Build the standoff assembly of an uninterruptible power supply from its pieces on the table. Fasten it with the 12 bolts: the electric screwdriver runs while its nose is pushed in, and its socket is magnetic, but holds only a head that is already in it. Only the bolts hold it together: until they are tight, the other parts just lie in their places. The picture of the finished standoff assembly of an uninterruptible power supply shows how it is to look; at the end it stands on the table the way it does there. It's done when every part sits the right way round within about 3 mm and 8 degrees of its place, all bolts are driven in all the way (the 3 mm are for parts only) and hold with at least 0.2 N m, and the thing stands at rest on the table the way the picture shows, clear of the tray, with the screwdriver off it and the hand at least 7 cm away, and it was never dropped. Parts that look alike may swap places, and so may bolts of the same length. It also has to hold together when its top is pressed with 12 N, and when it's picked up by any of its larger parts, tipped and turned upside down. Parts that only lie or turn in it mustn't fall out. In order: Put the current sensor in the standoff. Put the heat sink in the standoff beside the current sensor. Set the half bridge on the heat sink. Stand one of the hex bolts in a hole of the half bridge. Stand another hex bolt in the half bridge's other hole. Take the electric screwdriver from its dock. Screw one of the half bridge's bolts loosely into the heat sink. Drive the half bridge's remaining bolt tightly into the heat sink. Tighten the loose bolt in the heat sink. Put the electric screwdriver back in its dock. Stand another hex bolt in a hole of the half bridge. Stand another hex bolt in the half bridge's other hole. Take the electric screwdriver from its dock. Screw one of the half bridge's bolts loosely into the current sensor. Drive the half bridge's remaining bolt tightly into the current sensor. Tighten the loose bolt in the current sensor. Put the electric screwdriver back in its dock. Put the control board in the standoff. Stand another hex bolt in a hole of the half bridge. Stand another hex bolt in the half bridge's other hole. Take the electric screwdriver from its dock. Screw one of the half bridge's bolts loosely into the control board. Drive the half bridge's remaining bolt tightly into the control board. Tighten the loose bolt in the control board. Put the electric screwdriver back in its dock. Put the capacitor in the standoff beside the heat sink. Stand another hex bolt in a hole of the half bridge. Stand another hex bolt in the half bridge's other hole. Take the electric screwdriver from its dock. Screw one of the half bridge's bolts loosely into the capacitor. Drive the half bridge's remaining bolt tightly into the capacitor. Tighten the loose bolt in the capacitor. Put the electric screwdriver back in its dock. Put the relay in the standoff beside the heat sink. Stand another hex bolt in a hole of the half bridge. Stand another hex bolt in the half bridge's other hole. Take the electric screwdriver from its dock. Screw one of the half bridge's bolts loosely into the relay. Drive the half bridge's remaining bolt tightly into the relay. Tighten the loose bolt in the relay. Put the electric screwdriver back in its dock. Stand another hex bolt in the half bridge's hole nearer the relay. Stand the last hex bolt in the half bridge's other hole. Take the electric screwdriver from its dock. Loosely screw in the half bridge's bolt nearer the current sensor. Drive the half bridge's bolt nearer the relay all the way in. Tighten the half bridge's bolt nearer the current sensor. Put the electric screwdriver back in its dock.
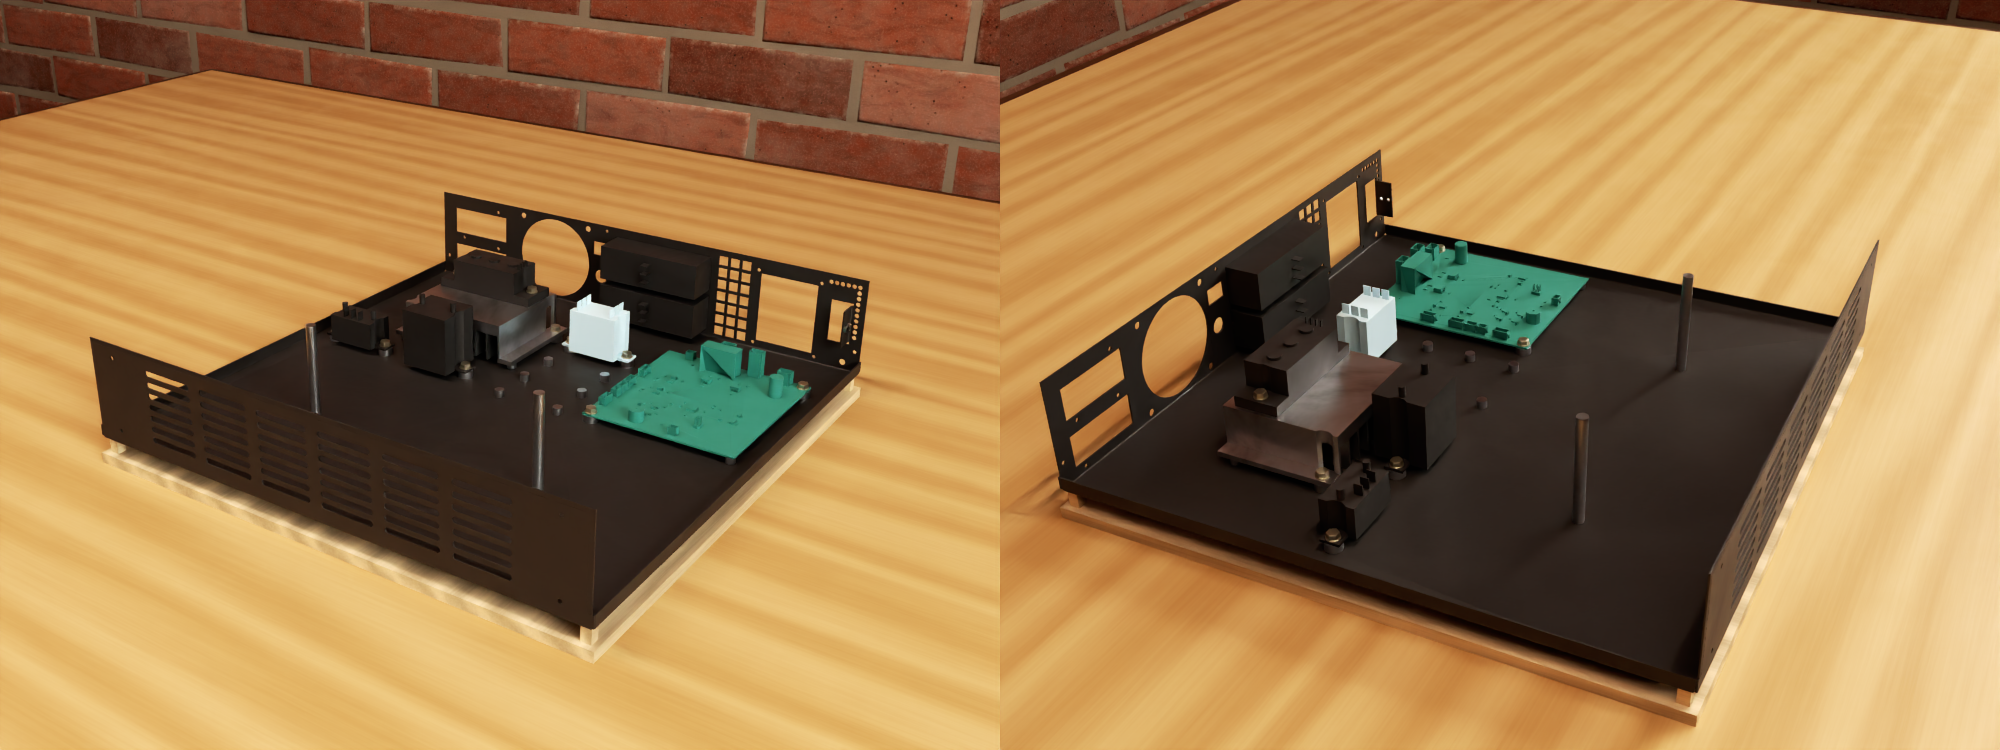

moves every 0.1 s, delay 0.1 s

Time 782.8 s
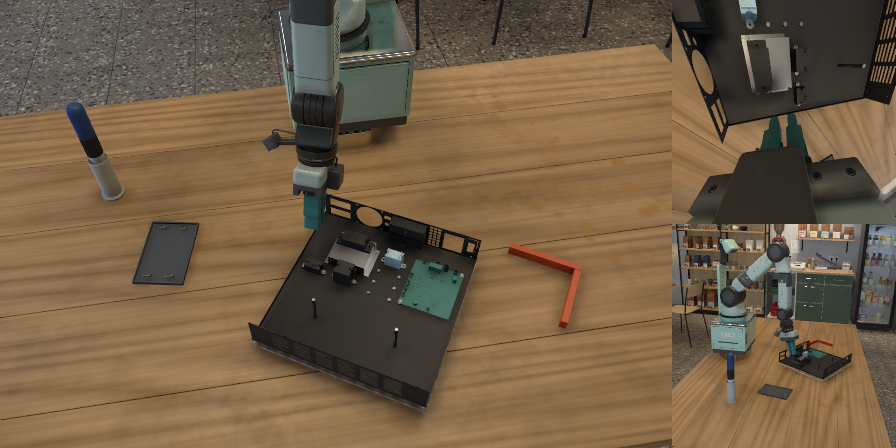C550 R486700423492596473466472410012e493563451

R472501500496533497500
R472501500495533497500
R472501499494532497500
R473501499494532498500
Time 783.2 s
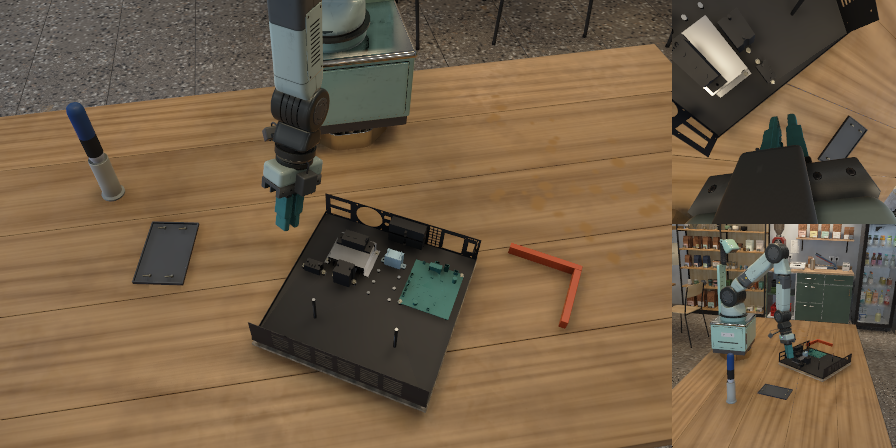C550 R473701423483595473425470441012e487564450

R472501498493533498500e487504498
R472502498493532498500
R471502498493532499500
R470502497492532499500
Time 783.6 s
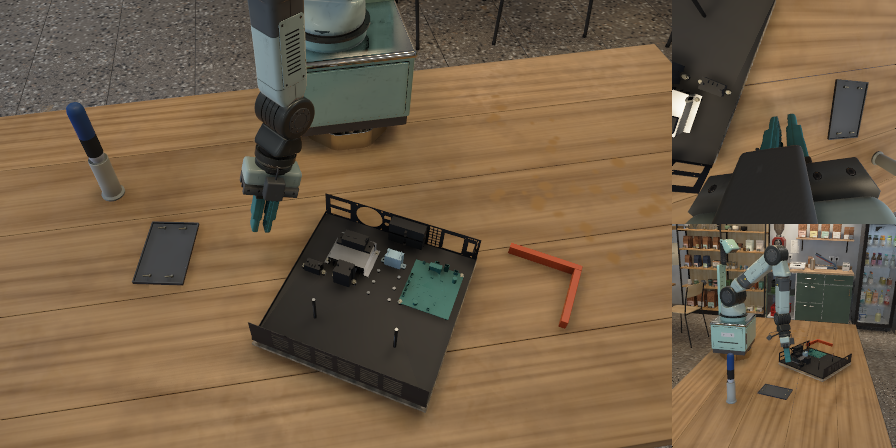C550 R461701422473593474406469488012e481566449

R470502497491531500500e487507497
R470502496490532501500
R470502495490531501500
R468503494489531502500
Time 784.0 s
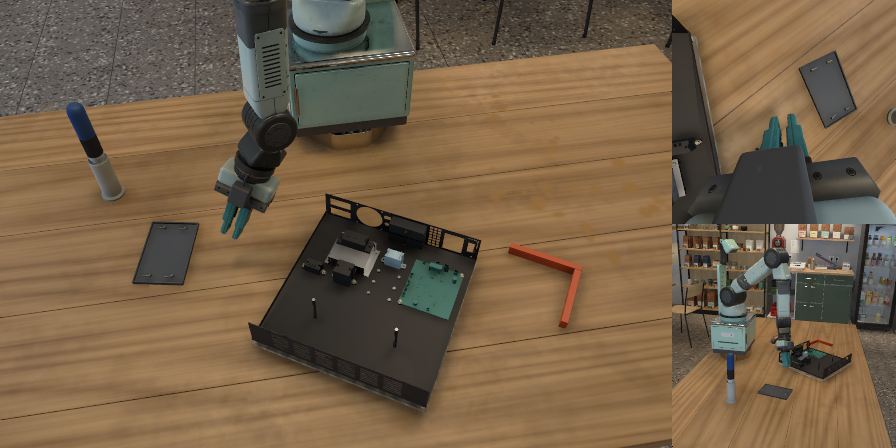C550 R447702420461589478412471538012e477569448

R468504494489530504500
R467504493489530505500e494515490
R467503492489529506500
R466503491489528508500
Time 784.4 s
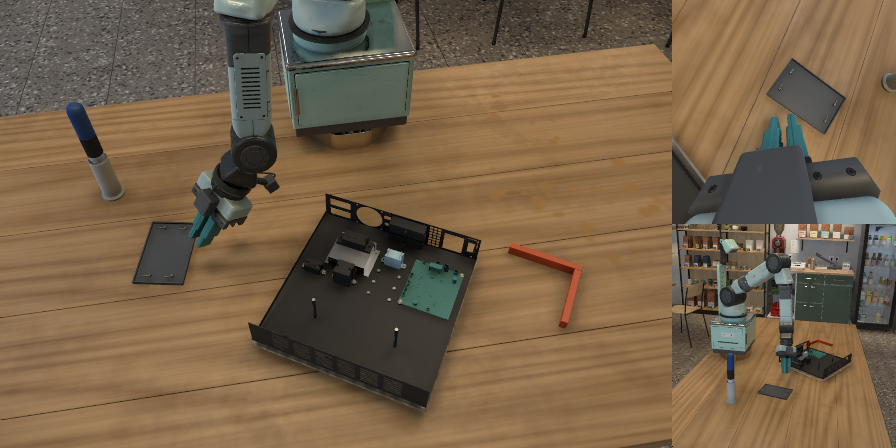C550 R433704417447583485442477578012e474575444

R465504490489527509500
R465504489488526510500
R465504488487525512500
R469505490488522512500
